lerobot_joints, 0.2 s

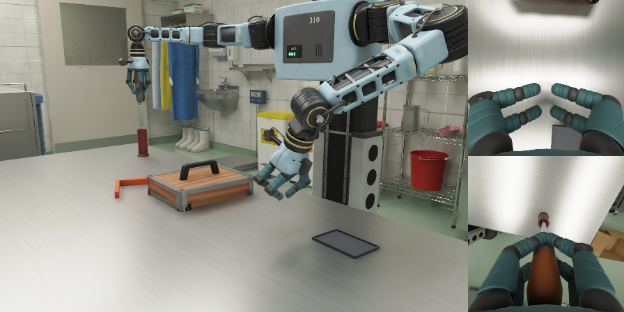R joints 77 96 -76 65 -91 91 -136, 323 -698 269, 1 -3 -100, 27 -96 3, 0, tips 21 -3 129, 19 6 130, -19 6 130, -19 -4 129. L joints 74 58 -104 92 105 -51 23, 462 220 80, 0 -41 -91, -100 1 0, 12, tips 19 14 109, 19 -14 109, -19 -14 109, -19 14 109. Torso joints 745. Base. Camera 1093 836 366, -62 -75 -22, -77 64 -1
{"right_j1.pos": 77.3, "right_j2.pos": 95.6, "right_j3.pos": -75.6, "right_j4.pos": 64.7, "right_j5.pos": -90.8, "right_j6.pos": 90.8, "right_j7.pos": -136.2, "right_grip.pos": 0, "right_thumb_x.pos": 20.6, "right_thumb_y.pos": -3.3, "right_thumb_z.pos": 129.2, "right_index_x.pos": 18.6, "right_index_y.pos": 6.0, "right_index_z.pos": 129.9, "right_middle_x.pos": -18.6, "right_middle_y.pos": 5.7, "right_middle_z.pos": 129.8, "right_ring_x.pos": -18.6, "right_ring_y.pos": -3.9, "right_ring_z.pos": 128.8, "left_j1.pos": 74.4, "left_j2.pos": 58.3, "left_j3.pos": -103.8, "left_j4.pos": 92.3, "left_j5.pos": 105.2, "left_j6.pos": -50.8, "left_j7.pos": 23.0, "left_grip.pos": 11, "left_thumb_x.pos": 18.6, "left_thumb_y.pos": 14.0, "left_thumb_z.pos": 109.2, "left_index_x.pos": 18.6, "left_index_y.pos": -14.3, "left_index_z.pos": 109.2, "left_middle_x.pos": -18.6, "left_middle_y.pos": -13.6, "left_middle_z.pos": 109.3, "left_ring_x.pos": -18.6, "left_ring_y.pos": 13.8, "left_ring_z.pos": 109.4, "t1.pos": 744.5, "forward.pos": 0.0, "left.pos": 0.0, "turn_left.pos": 0.0}

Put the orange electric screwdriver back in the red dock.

{"right_j1.pos": 76.6, "right_j2.pos": 95.6, "right_j3.pos": -76.5, "right_j4.pos": 64.7, "right_j5.pos": -90.1, "right_j6.pos": 89.4, "right_j7.pos": -136.3, "right_grip.pos": 0, "right_thumb_x.pos": 18.2, "right_thumb_y.pos": 19.4, "right_thumb_z.pos": 114.0, "right_index_x.pos": 18.6, "right_index_y.pos": -26.3, "right_index_z.pos": 105.4, "right_middle_x.pos": -18.6, "right_middle_y.pos": -26.8, "right_middle_z.pos": 105.3, "right_ring_x.pos": -18.6, "right_ring_y.pos": 25.7, "right_ring_z.pos": 105.9, "left_j1.pos": 74.4, "left_j2.pos": 58.3, "left_j3.pos": -103.8, "left_j4.pos": 92.3, "left_j5.pos": 105.3, "left_j6.pos": -50.8, "left_j7.pos": 23.0, "left_grip.pos": 11, "left_thumb_x.pos": 18.6, "left_thumb_y.pos": 14.1, "left_thumb_z.pos": 109.2, "left_index_x.pos": 18.6, "left_index_y.pos": -14.7, "left_index_z.pos": 109.0, "left_middle_x.pos": -18.6, "left_middle_y.pos": -13.6, "left_middle_z.pos": 109.3, "left_ring_x.pos": -18.6, "left_ring_y.pos": 13.8, "left_ring_z.pos": 109.4, "t1.pos": 744.6, "forward.pos": 0.0, "left.pos": 0.0, "turn_left.pos": 0.0}
